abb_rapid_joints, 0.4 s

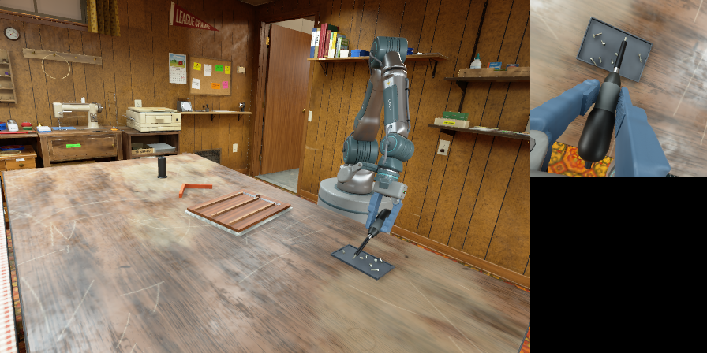R joints -46 15 131 -35 22 -107, 380 285 834, 33 3 -94, 9 -100 0, 31. Torso joints 54. Base. Camera 1193 682 1213, -64 -71 -28, -75 66 7
MoveAbsJ [-46.0,15.3,131.5,-35.1,22.0,-107.3], vmax, fine, tool0;
g_MoveTo 30.7;
Set_torso [54.2];
Set_base [0.0,0.0,0.0];

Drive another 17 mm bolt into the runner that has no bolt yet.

MoveAbsJ [-44.4,8.8,131.9,-27.7,27.2,-114.0], vmax, fine, tool0;
g_MoveTo 21.4;
